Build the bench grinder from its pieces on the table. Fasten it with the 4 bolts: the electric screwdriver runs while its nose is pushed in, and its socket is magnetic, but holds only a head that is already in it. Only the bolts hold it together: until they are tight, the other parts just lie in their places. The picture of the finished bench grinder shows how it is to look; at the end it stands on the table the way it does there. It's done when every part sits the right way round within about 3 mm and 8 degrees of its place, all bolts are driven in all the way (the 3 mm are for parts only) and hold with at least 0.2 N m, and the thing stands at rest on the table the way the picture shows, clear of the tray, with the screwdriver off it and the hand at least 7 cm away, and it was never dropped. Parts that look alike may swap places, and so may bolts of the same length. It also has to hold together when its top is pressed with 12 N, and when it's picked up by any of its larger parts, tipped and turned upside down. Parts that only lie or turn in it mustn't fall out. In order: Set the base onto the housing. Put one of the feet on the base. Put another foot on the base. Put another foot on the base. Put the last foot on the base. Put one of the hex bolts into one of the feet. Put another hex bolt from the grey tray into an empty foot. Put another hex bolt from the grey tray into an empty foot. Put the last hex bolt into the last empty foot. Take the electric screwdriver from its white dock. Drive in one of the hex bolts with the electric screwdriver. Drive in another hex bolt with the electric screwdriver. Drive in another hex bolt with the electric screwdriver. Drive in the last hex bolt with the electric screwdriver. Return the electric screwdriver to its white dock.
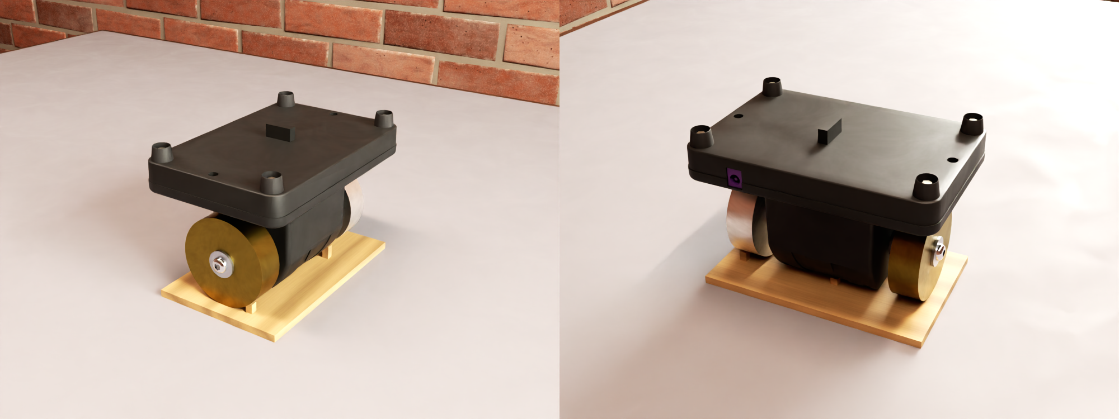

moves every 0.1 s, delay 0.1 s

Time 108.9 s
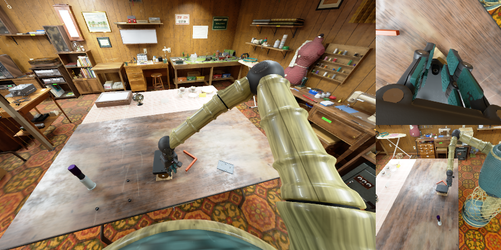C539 R474672353500600500420500439024e566537359

R475477487500493500500
R462489480500487500497
R454502476500483499500
R453510476500481499500
R452514475500480501500
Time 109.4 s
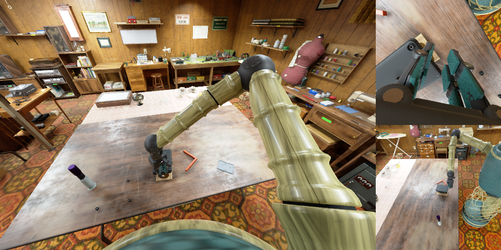C539 R456665343501600500435501424026e547536359

R454517475500480501500
R456520477500480501500
R458524479500480501500
R460528479500480500500
R463530480500480500500
